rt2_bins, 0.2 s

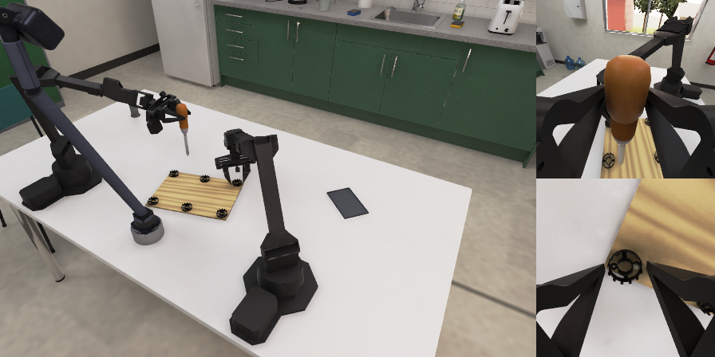R 369 -100 784, -1 -1 -100, -73 68 0, 48. L 285 40 1063, 20 -96 -17, -98 -21 2, 37. Camera -491 -757 1633, 68 40 -62, 52 -86 0

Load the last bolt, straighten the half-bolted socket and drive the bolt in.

0 129 129 129 128 128 128 70 128 128 128 128 128 128 133
